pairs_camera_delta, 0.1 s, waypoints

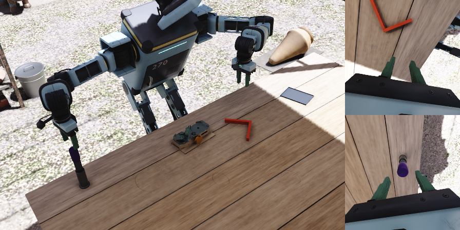R -407 108 1590, 9 78 62, -69 -39 60, 68. L 346 -160 1948, 8 78 62, -69 -41 60, 39. Base. Camera 1288, -8 -78 -62

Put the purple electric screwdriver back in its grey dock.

R: position x=+0 y=-2 z=-1 rotation rx=+0.2 ry=-0.2 rz=+0.1 | L: position x=-1 y=+0 z=+0 rotation rx=-0.2 ry=+0.0 rz=+0.0 | base forward=+0 left=+0 turn_left=+0.0
